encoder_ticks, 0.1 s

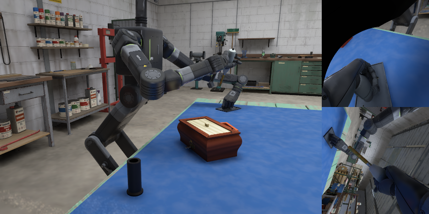R joints 53 38 -55 103 -52 23 44, 519 17 320, 78 61 -13, -56 78 28, 0, tips 18 67 115, 21 79 126, 5 42 122, -12 59 120, -27 79 109. L joints 46 32 -28 43 69 -109 -108, 431 368 -2, -23 12 -96, 33 94 4, 0, tips 18 -40 105, 19 -53 107, 6 -45 64, -10 -42 57, -22 -41 52. Torso joints 311. Base. Camera 592 -1250 401, -35 91 -24, 93 36 -1
2647,2478,1417,3221,1458,2305,2554,0,18,67,115,21,79,126,5,42,122,-12,59,120,-27,79,109,2576,2415,1726,2539,2834,809,820,0,18,-40,105,19,-53,107,6,-45,64,-10,-42,57,-22,-41,52,311,0,0,2048

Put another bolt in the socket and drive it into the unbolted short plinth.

2652,2481,1413,3223,1457,2303,2561,0,20,88,100,21,74,126,5,33,117,-12,60,120,-27,78,109,2572,2425,1734,2571,2841,792,841,0,20,-57,95,23,-39,96,7,-45,63,-10,-43,57,-21,-41,51,311,0,0,2048
